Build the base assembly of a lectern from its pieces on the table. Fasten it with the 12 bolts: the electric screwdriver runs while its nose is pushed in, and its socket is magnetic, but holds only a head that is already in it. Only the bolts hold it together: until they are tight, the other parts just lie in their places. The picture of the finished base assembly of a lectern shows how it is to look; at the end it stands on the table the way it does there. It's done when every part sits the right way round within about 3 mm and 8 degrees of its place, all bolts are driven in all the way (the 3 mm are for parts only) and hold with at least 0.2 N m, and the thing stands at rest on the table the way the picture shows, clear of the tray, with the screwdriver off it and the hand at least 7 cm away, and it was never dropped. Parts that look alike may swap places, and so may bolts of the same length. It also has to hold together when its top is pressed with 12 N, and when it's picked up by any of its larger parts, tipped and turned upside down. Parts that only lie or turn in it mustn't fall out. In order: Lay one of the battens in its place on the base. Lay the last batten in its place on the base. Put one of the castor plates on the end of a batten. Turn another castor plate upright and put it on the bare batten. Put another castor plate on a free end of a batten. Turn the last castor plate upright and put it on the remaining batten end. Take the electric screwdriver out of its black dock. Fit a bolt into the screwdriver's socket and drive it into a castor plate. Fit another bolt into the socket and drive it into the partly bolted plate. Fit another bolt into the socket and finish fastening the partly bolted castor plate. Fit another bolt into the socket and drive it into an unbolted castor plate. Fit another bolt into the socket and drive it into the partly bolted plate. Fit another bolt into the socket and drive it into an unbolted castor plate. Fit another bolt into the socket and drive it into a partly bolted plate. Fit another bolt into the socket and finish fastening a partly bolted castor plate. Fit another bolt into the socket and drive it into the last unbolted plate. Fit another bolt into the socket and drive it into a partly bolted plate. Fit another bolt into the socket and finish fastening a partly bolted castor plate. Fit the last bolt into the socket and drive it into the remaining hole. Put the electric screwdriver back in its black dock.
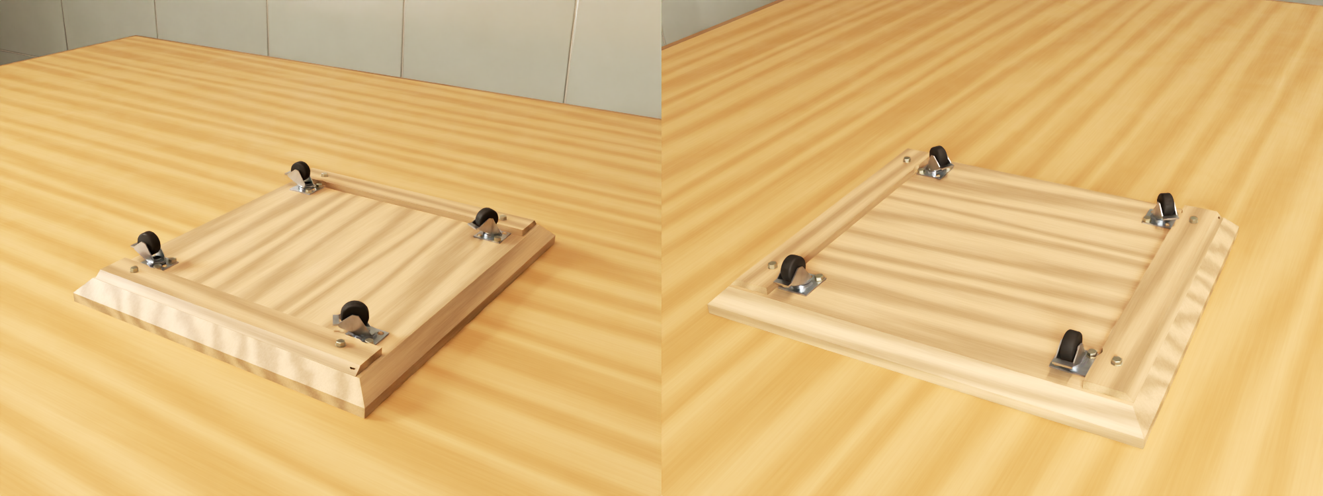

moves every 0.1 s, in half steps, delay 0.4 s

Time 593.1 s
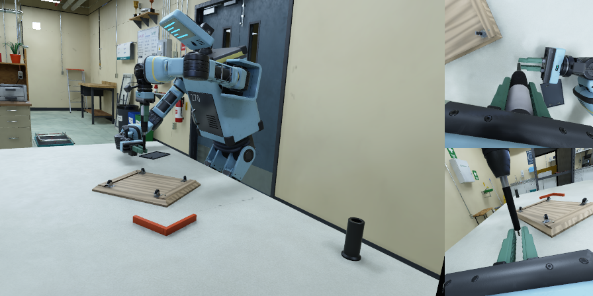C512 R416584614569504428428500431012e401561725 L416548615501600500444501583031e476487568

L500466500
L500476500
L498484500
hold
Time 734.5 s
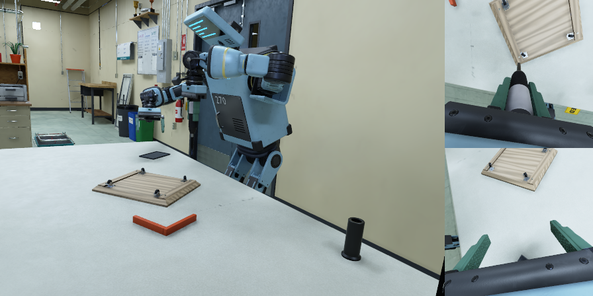C512 R413563649517577438404500473110e416524759 L476537556501600500444500583031e550486533

R447464593538520504500
R450464595538520502500
R450464595538520500500
R451468589536518498500
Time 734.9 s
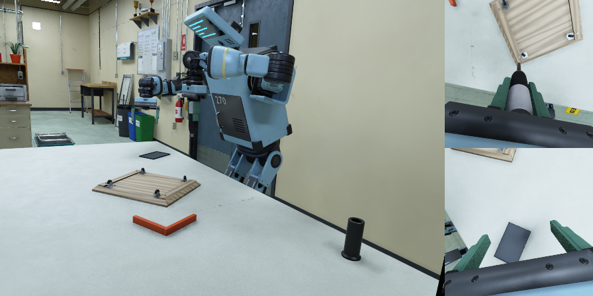C512 R401555668505591459401500488110e416514765 L476537556501600500444500583031e550486533

R459472581532516498500
R468476564526512498500e498482500
R479482543518508497500
R487490525510504497500
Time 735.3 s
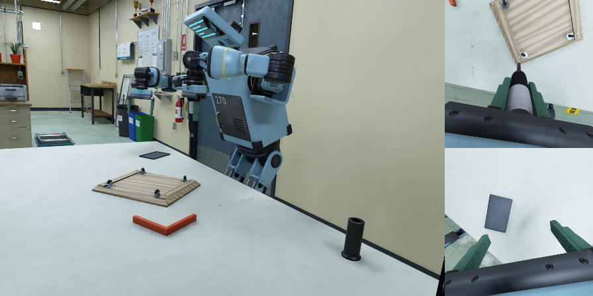C512 R390547689499599485400500504110e417507768 L476537556501600500444500583031e550486533

hold
R500500502502500500500
hold
R500500498
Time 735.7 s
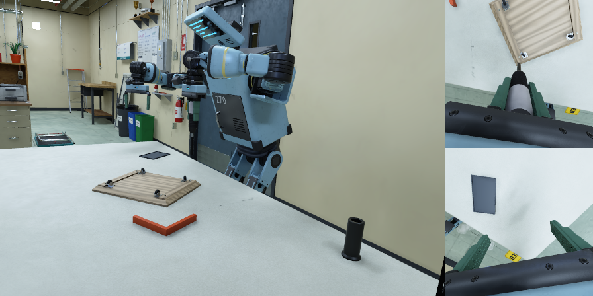C512 R385543699500600499401500511110e417505768 L476537556501600500444500583031e550485533

hold
hold
hold
hold
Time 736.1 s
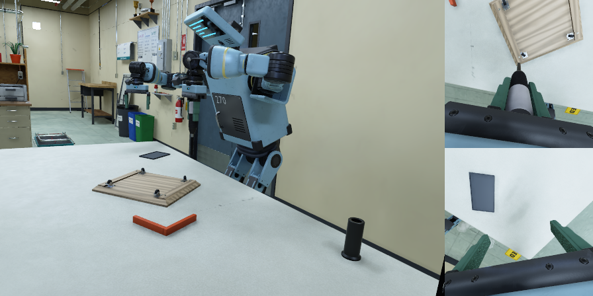C512 R385543700500600500401500511110e416505768 L476537556501600500444500583031e550485533

hold
B499503500
B497509500
B495515500
B493520500
B491525500
B489528500
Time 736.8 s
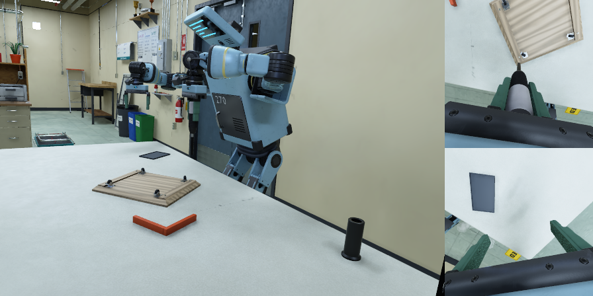C512 R385544699500600500401500511110e418505767 L477537555501600500444500583031e551485532

B488531500
B488534500
B487536500
B487536500
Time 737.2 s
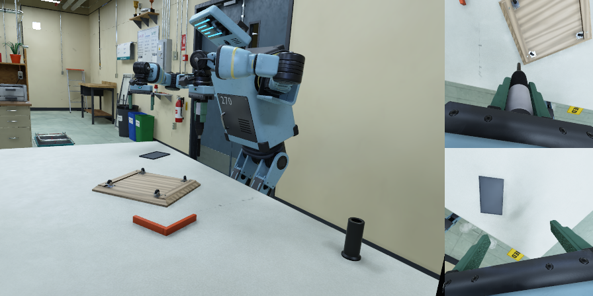C512 R395543692500600500401500511110e427505760 L486537549501600500444500583031e560485526

B487535499
B488533499
B489531500
B490528500
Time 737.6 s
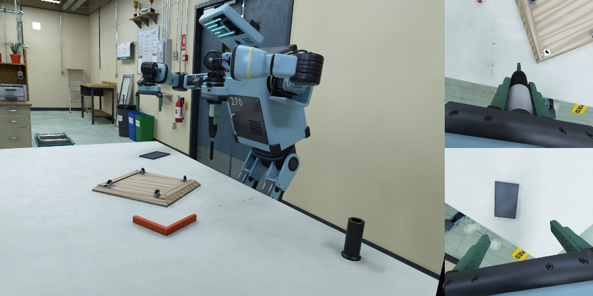C512 R408543682500600500401500511110e440505751 L499537539501600500444500583031e573485516

B491524500
B493520500
B495514500
R498502502 B497508500
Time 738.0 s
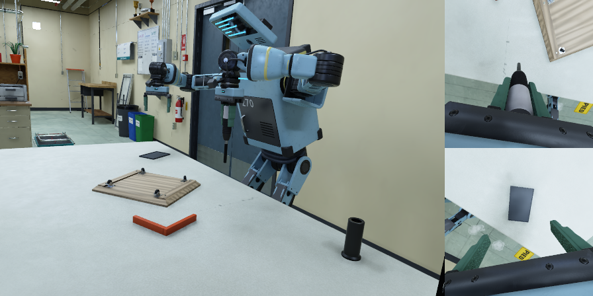C512 R420543673500600500401500511110e452505742 L511537530501600500444500583031e584485507

hold
hold
hold
hold
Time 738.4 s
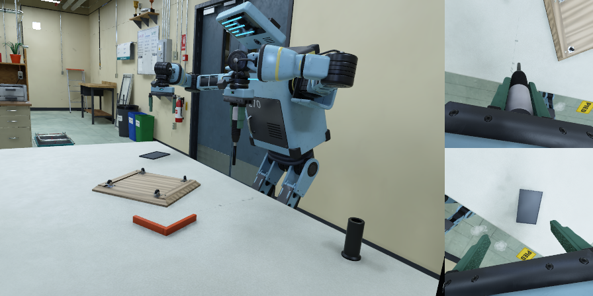C512 R426543669500600500401500511110e457505738 L517537526500600500444500583031e590485503

hold
hold
hold
hold
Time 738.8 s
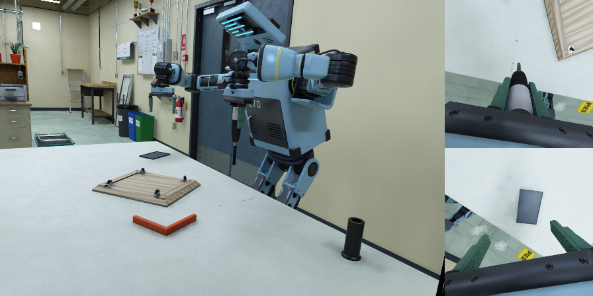C512 R425543670500600500401500511110e457505738 L516537526501600500444500583031e590485503

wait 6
L500498498
L497496486500502502500
L494494472500502504500
L491492450500502508500
L490490428499504510500
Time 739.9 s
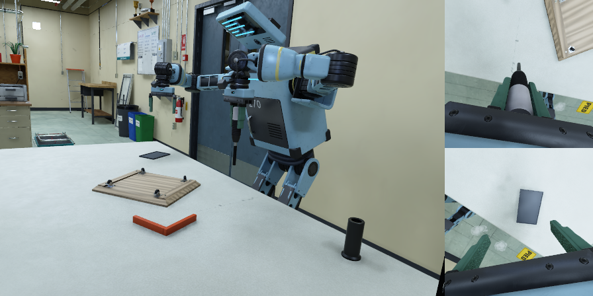C512 R425543669500600500401500511110e457505738 L517537526501600500444500583031e590485503

L497488410499504510500
L504490402499504510500
L514494399496502508500
L524496402496500506500e532502500
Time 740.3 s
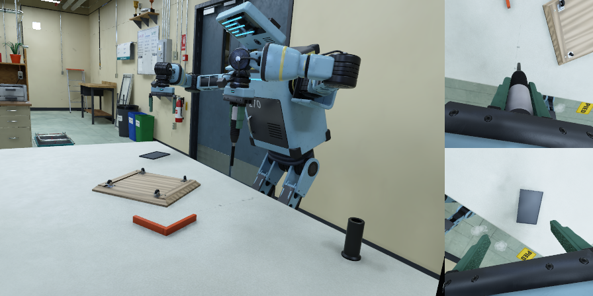C512 R425543670500600500401500511110e457505738 L515535515495600500446497584031e594486503

L536498404496500504500
L546500405496500504500
L555500411496498502500
L563506416e534502504
